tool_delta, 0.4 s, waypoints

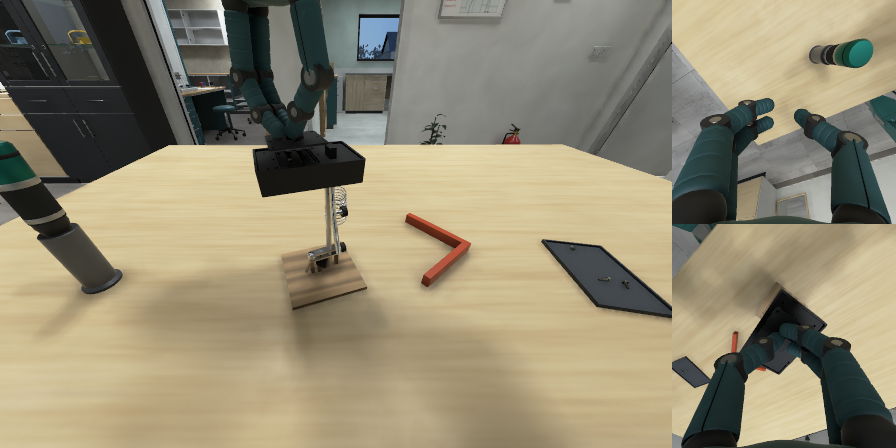R -49 45 241, 1 100 0, -85 1 53, 0, tips 0 -8 146, 12 4 145, -12 9 147. L -481 11 229, 0 100 0, 87 0 -50, 22, tips 0 20 145, 12 -19 146, -12 -19 147. Base. Head 0 35. Camera 278, 0 58 82, 100 0 0

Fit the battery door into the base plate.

R500501506498501499500t500504499i500499500m500493497 L500500500500500500499t500500500i500499500m500500500
